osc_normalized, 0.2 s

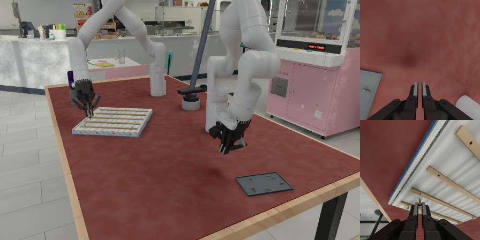R 554 29 70, 0 44 -90, -100 0 1, 6. L 224 615 81, 1 -36 -93, 13 -92 36, 6. Camera 730 1251 489, -44 -82 -36, -88 47 0

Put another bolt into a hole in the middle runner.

[0.000, 0.000, 0.000, 0.000, 0.000, 0.000, 0.99, -0.127, 0.137, -0.011, 0.125, 0.094, 0.280, 0.81]
